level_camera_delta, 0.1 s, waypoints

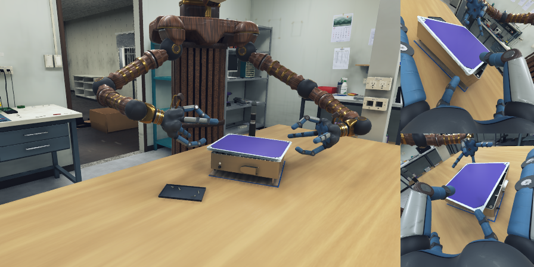R 18 264 1083, 91 32 24, -17 85 -49, 73, tips 0 -51 179, 143 0 160, 0 41 179, -145 0 159. L 431 313 1145, -98 21 -5, -22 -96 19, 74, tips 0 52 179, 146 0 157, 0 -42 179, -146 0 158. Base. Camera 1198, 0 25 97, 100 -1 0

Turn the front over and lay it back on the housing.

R485505484532505487485t500511500i503500498m500493498r499500499 L512510517513483518481t500487500i499500501m500509498r501500501 B500500500
